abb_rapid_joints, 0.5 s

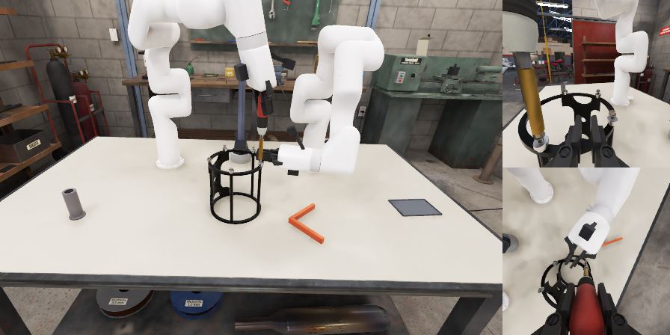R joints 22 12 23 81 9 83 111, 430 78 383, -9 23 -97, 92 39 0, 31. L joints -8 12 6 142 79 94 -154, 379 90 204, -18 -98 0, -98 18 -1, 12. Camera 1145 40 559, -89 1 -46, 0 100 3
T_ROB_R: MoveAbsJ [22.0,11.7,23.3,80.6,8.9,83.1,111.0], vmax, fine, tool0;
T_ROB_R: g_MoveTo 30.5;
T_ROB_L: MoveAbsJ [-7.9,11.6,6.5,142.4,79.0,94.3,-154.3], vmax, fine, tool0;
T_ROB_L: g_MoveTo 12.3;

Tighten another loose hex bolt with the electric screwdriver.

T_ROB_R: MoveAbsJ [21.9,11.4,23.3,80.9,9.0,83.0,110.9], vmax, fine, tool0;
T_ROB_R: g_MoveTo 0.0;
T_ROB_L: MoveAbsJ [-7.8,11.9,6.5,142.6,78.9,93.6,-154.8], vmax, fine, tool0;
T_ROB_L: g_MoveTo 12.2;
